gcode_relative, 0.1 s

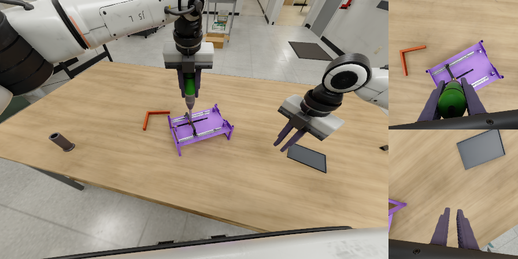R 379 -330 149, 0 0 -100, -90 -43 0, 16. L 562 -28 255, 21 -2 -98, -8 -100 0, 36. Base. Head -5 50. Camera 146 -7 541, 65 -6 -76, -9 -100 0

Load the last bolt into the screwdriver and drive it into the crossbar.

T2 G91 G1 X-0.3 Y-0.4 Z-1.3 A0.0 B0.0 C0.0 S0.0
